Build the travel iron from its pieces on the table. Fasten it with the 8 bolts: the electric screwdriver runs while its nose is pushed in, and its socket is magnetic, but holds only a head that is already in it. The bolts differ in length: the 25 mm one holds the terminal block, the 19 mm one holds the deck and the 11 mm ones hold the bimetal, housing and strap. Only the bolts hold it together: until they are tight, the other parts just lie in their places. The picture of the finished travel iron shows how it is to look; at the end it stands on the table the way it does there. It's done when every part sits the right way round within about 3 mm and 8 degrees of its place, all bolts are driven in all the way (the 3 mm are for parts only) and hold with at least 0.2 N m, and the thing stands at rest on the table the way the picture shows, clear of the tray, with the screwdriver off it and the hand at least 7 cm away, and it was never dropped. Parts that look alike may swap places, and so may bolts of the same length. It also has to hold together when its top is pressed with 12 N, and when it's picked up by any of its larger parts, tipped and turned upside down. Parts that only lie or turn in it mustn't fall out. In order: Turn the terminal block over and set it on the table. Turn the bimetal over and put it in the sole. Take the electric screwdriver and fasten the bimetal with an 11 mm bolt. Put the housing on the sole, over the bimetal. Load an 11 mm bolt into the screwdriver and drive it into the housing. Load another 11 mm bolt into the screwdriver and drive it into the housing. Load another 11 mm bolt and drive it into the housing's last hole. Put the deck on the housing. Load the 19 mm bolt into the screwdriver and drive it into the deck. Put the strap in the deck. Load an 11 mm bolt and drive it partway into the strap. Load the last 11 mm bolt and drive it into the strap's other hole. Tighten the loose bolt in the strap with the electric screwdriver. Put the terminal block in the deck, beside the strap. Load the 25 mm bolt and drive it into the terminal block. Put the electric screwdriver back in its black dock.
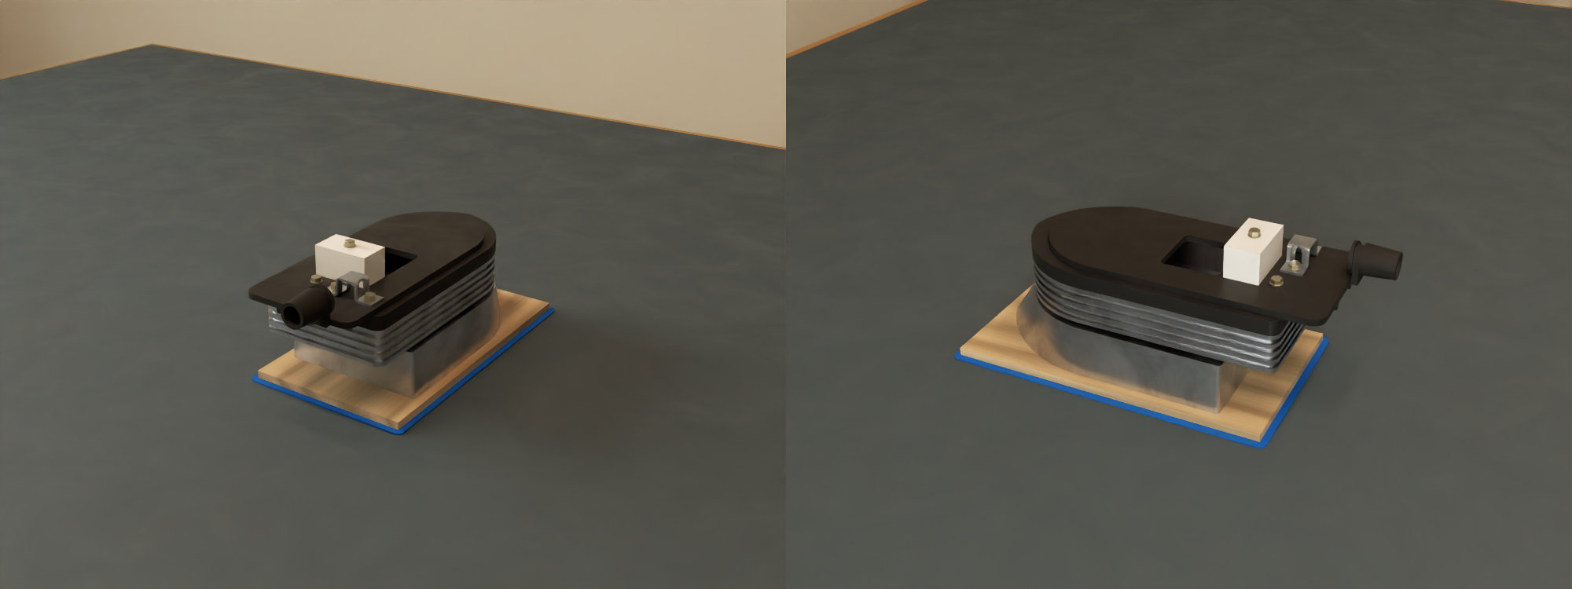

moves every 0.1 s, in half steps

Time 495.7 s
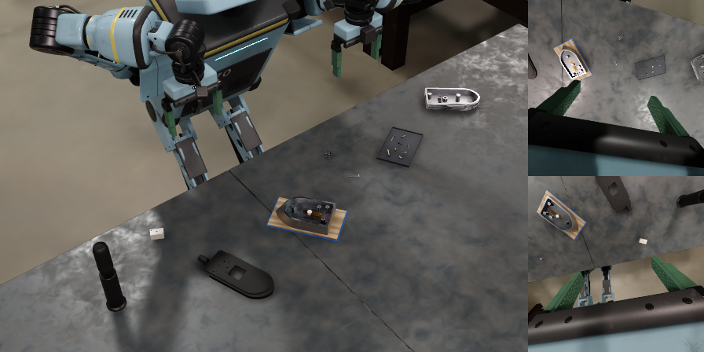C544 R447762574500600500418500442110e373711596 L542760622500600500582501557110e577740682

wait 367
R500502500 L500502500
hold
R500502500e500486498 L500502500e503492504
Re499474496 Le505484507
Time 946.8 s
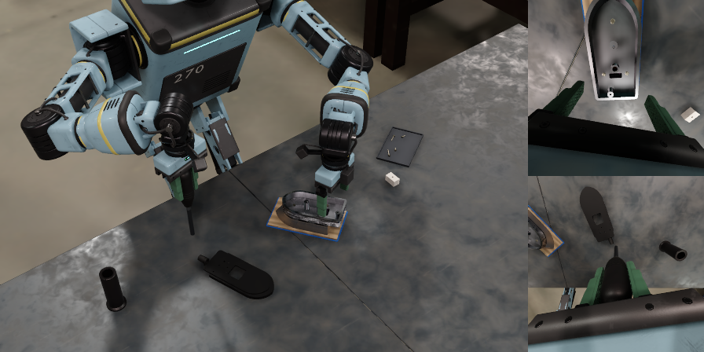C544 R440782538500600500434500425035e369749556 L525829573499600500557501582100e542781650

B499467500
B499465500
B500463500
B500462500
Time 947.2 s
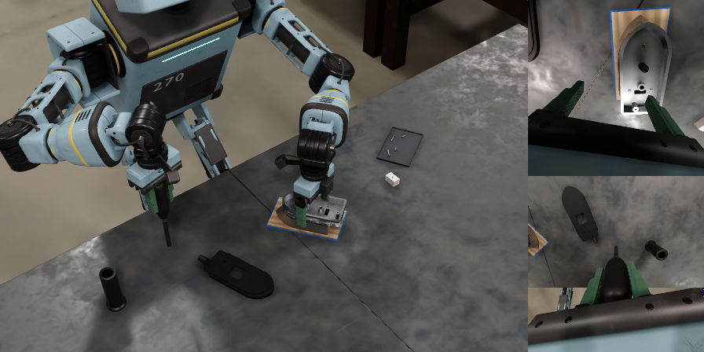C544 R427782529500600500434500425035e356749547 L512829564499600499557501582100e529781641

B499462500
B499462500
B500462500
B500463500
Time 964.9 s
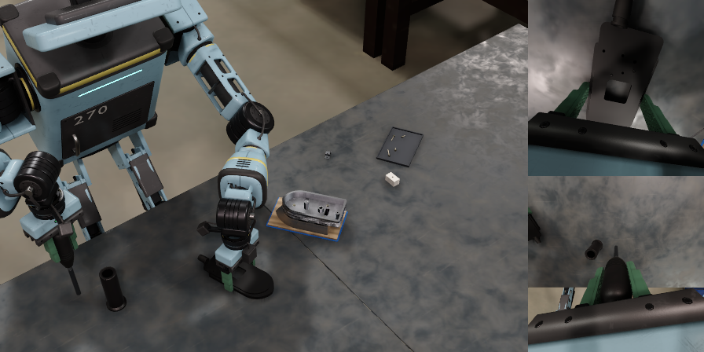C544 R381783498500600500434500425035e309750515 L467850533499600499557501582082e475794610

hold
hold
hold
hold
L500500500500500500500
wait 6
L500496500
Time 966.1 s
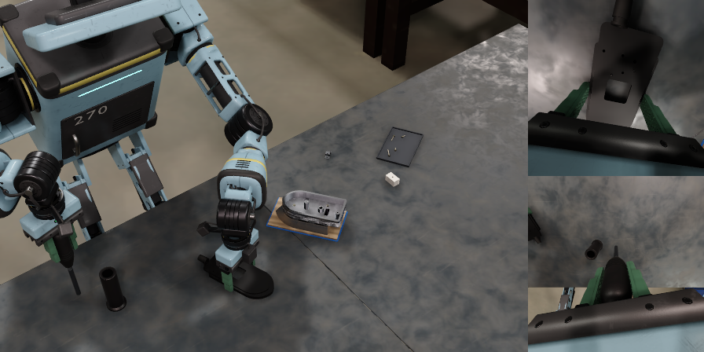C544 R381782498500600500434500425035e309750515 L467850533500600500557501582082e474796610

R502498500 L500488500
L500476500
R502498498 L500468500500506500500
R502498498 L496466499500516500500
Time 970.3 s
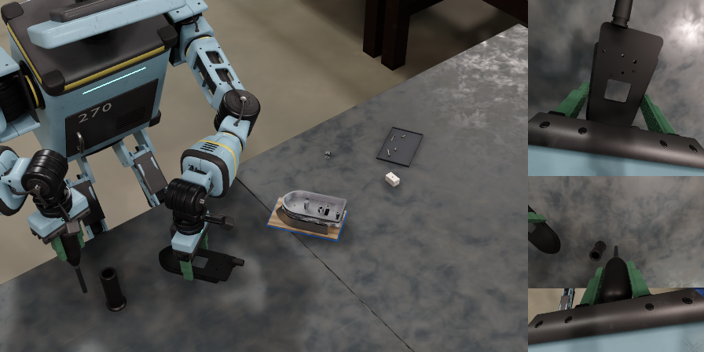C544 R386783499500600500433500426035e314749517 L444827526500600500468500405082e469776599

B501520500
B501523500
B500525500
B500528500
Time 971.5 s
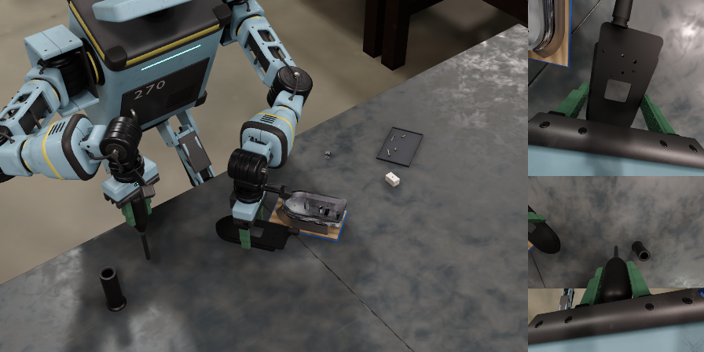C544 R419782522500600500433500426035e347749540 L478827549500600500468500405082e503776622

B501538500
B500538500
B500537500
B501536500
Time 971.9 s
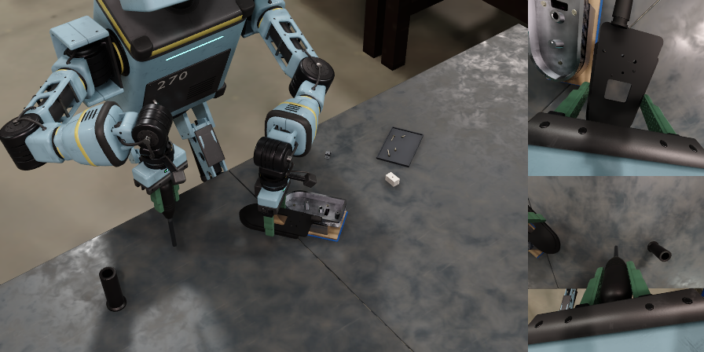C544 R433782532500600500433500426035e361749550 L492827558500600500468500405082e517776631

B501534500
B500533500
B500532500
B501529500
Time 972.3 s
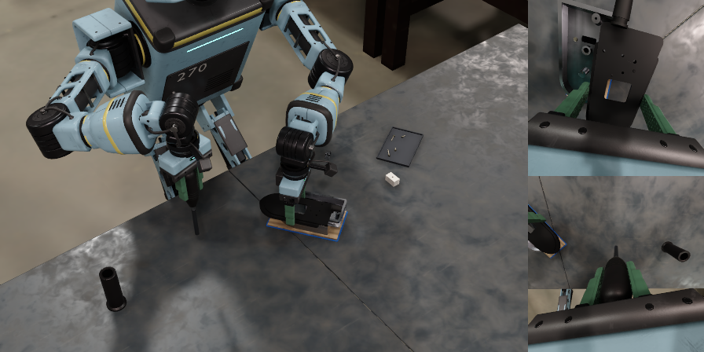C544 R445783540500600500433500426035e373749558 L504827567500600500468500405082e529776640

B501526500
B500524500
B500521500
B500518500
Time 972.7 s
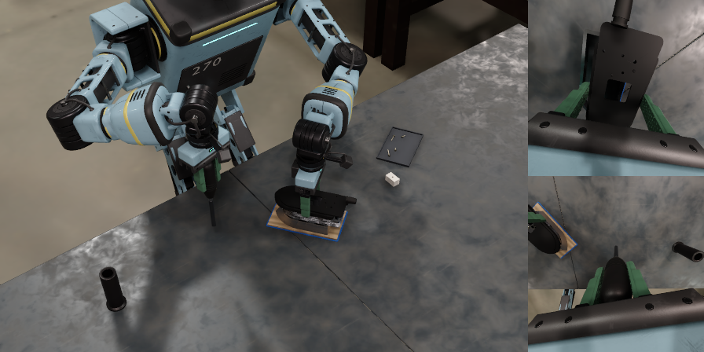C544 R455783546500600500433500426035e382749564 L513827573500600500468500405082e538776646

B500515500
B500512500
B501509500
B500505500
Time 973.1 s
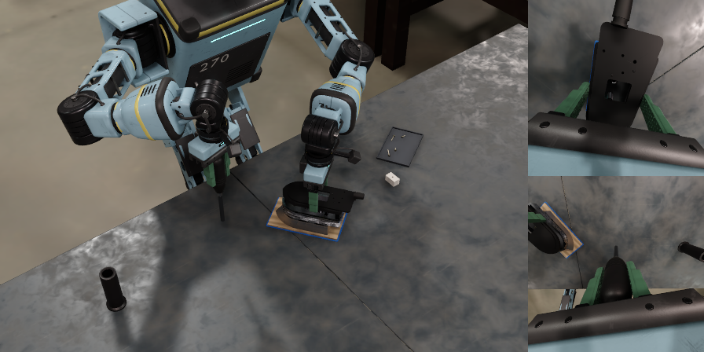C544 R459782550500600500433500426035e387749567 L518827576500600500468500405082e543776649

hold
hold
hold
hold
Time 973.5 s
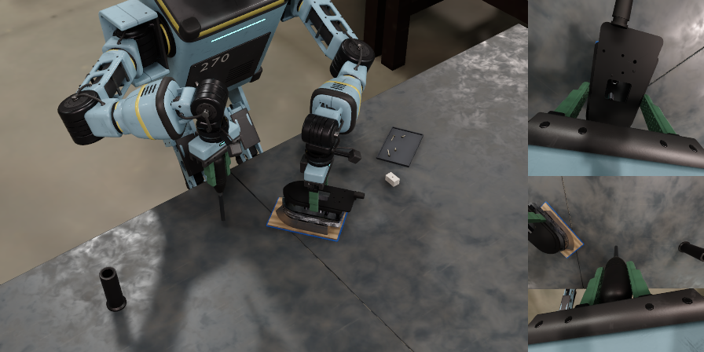C544 R459783550500600500433500426035e387749568 L518827576500600500468500405082e543776649

hold
hold
hold
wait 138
L500504502
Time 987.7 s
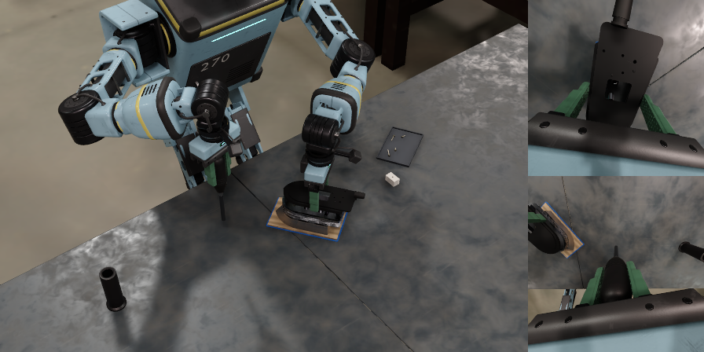C544 R459783550500600500433500426035e387749568 L518827576500600500468500405082e543776649

L498508502
L498512502
L497516505
L497518505
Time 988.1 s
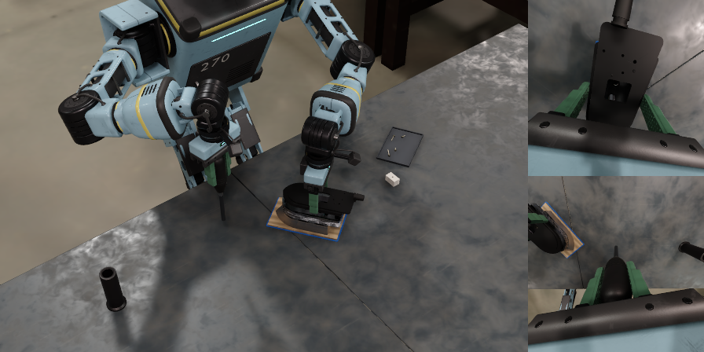C544 R459783550500600500433500426035e387749568 L517830577500600500468500405082e543777649

L497516505
L498514502
L498514502
L498512502
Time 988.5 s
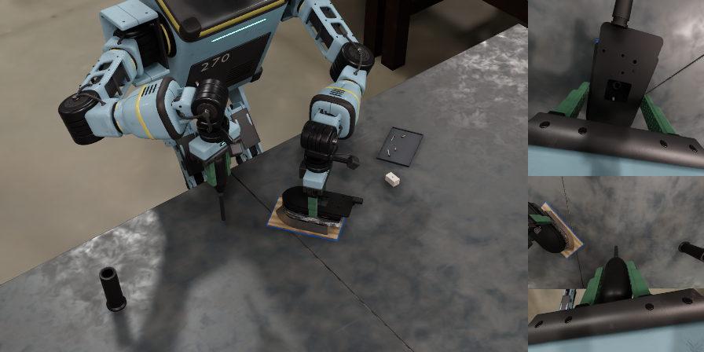C544 R459782550500600500433500426035e387749568 L517833577500600500468500405082e543779650

L500510500
L502508500
hold
hold
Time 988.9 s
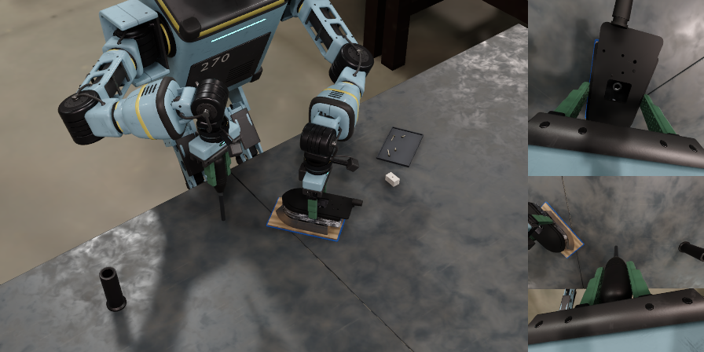C544 R459783550500600500433500426035e387749568 L517835577500600500468500405082e543780650

hold
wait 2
Le487534506
hold
hold
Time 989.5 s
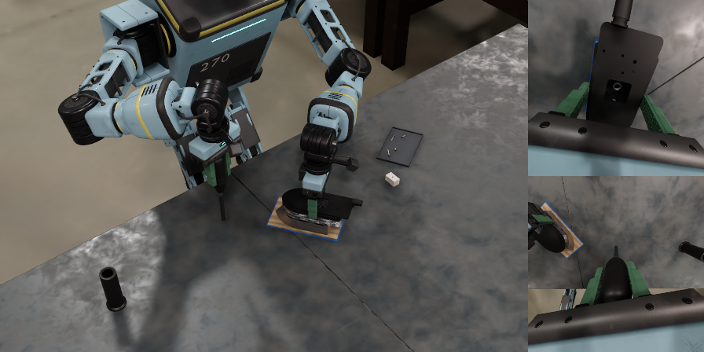C544 R459783550500600500433500426035e387749568 L517835577500600500468500405082e541784651

hold
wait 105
L500504502500500500514
hold
hold
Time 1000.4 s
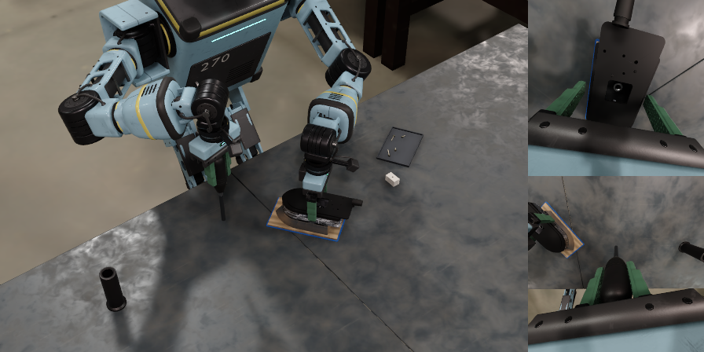C544 R459783550500600500433500426035e387749568 L517836578500600500468500405096e541784651

hold
L500496500
L500492500
L500482498
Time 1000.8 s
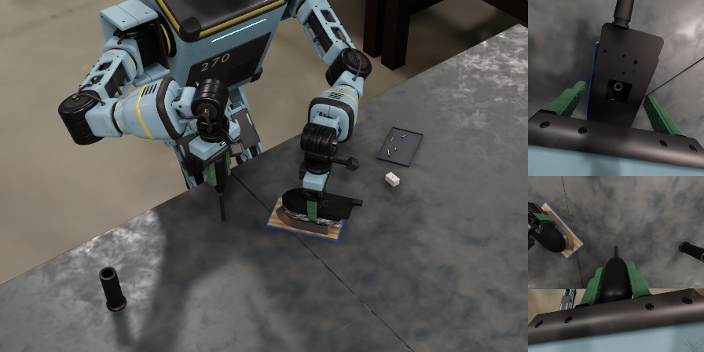C544 R459782550500600500433500426035e387749568 L517834578500600500468500405096e541784651

L498470498
L501462504500498500500
L508458511500494500500
L519462524500486500500
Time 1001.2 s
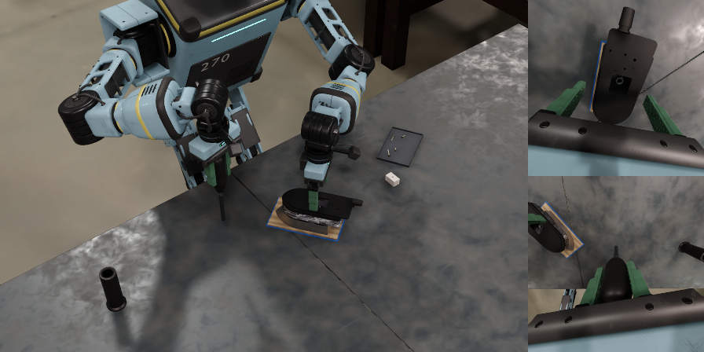C544 R459782550500600500433500426035e387749568 L518826579500600500472500404096e543781651

L532472538500478500500
L542486553500472500500e560512540
L549494562500466502500e574500550
L552500568500464502460e575494558
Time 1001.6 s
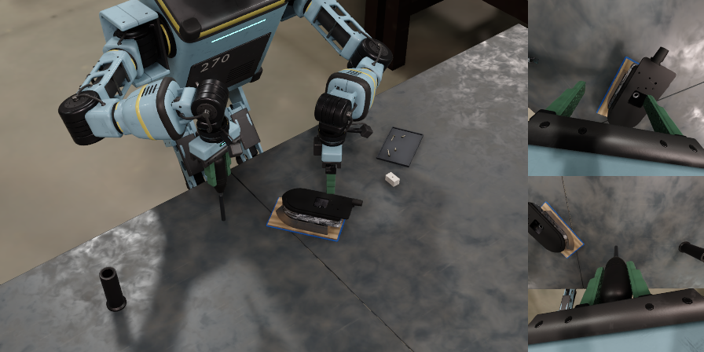C544 R459782550500600500433500426035e387749568 L528823591500600499495499400096e556783659

L554504567500464500460e569492561
L552512568502464500460e563496562
L552516570502464502460
L552516570500464502460
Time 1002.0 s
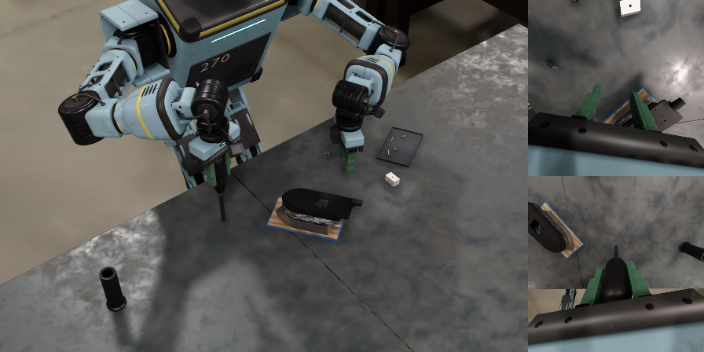C544 R459783550500600500433500426035e387749568 L539825606499600499522499402040e570783674

L554516569500464500462
L554518569502464500500
L554516569502462500500
L552516570500462500500e533502578
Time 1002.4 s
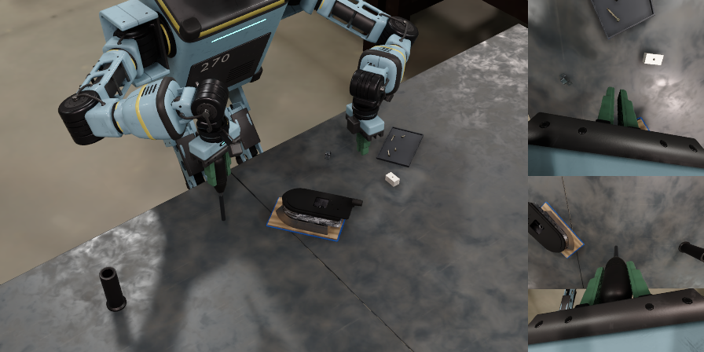C544 R459783550500600500433500426035e387749568 L551829622500600499549499413008e579786691

L552516570500464502500
L554518571500464502500
L554518571500462500500
L554518571502462500500
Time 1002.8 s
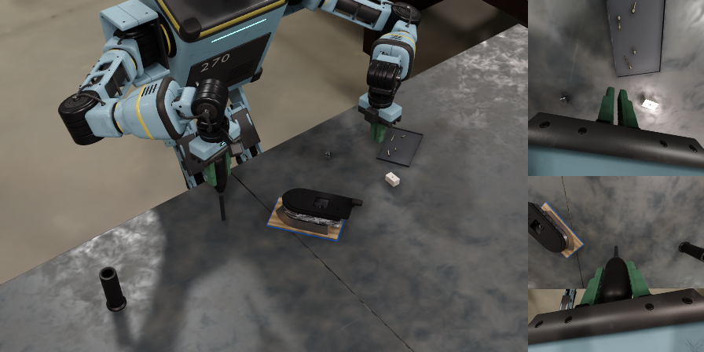C544 R459782550500600500433500426035e387749568 L563833638500600499572499431008e584786710

L554516569502464500500
L551518566500466500500
L547522560500468500500
L537524547500474500500
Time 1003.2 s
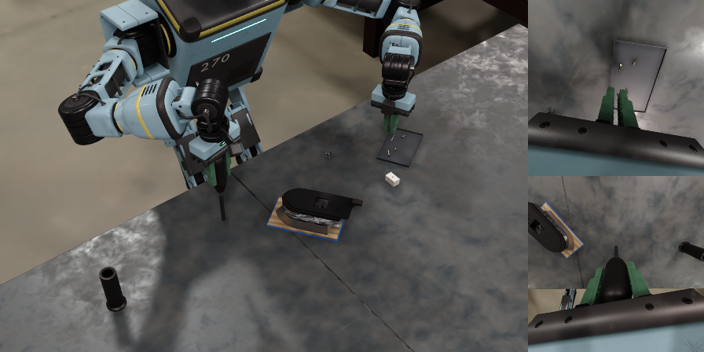C544 R459782550500600500433500426035e387749568 L574837651500600499587500451008e586784727

L525526533500484500500
L513524518500490500500
L505518507
L500512500
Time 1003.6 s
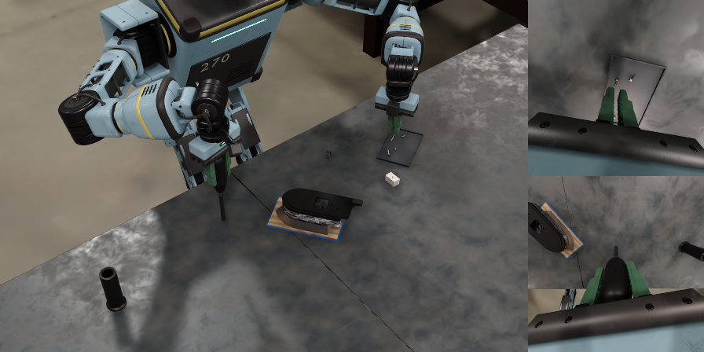C544 R459782550500600500433500426035e387749568 L576842655500600499590500457008e585783732

hold
hold
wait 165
L500502502500502500503
L500508502500504500503
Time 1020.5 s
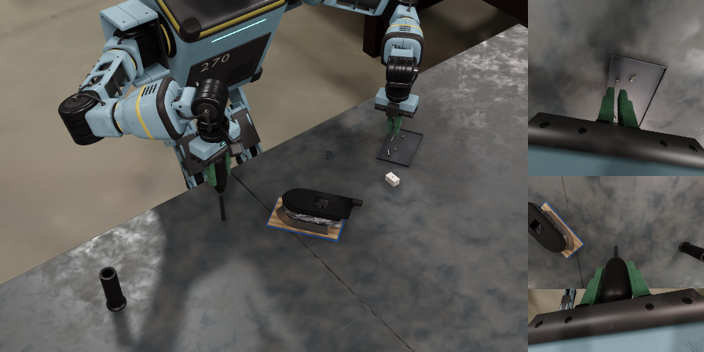C544 R459782550500600500433500426035e387749568 L576842655500600499590500456009e585784732

L498516502502506500500
L498522500502506500497
L500524500500506500500
L500520500
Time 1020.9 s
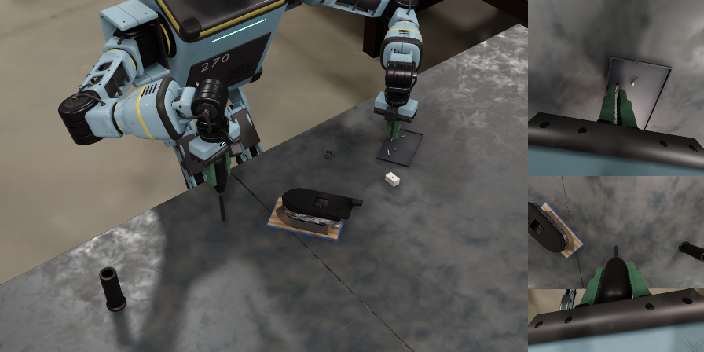C544 R459783550500600500433500426035e387749568 L576847655500600500588500452005e585785732

L500516500
L500510500
L500506500
hold
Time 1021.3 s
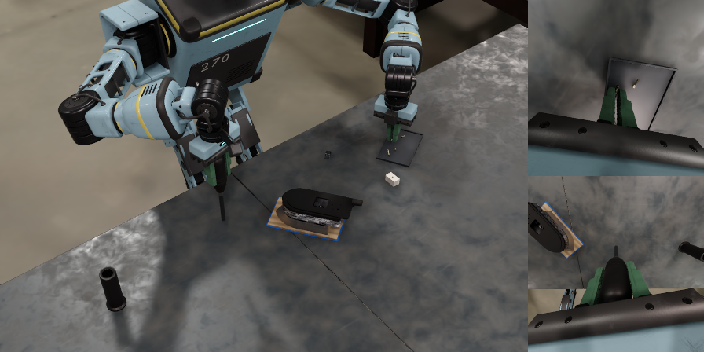C544 R459782550500600500433500426035e387749568 L576849655500600500588500452005e584786731

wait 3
L500502502
L501502504
L501502506
L503502506
L503502506
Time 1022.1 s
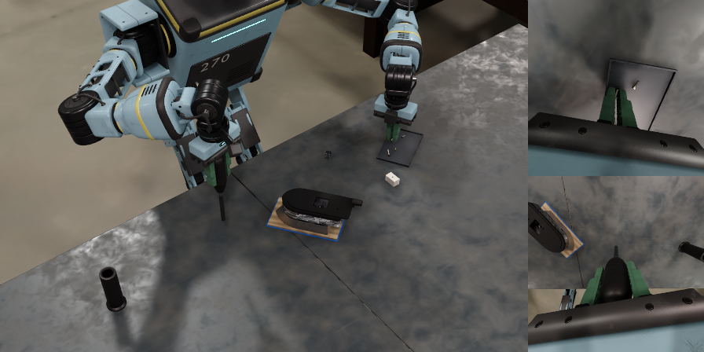C544 R459783550500600500433500426035e387749568 L576849655500600499588500452005e584786732

hold
hold
L502502502500500500495
hold
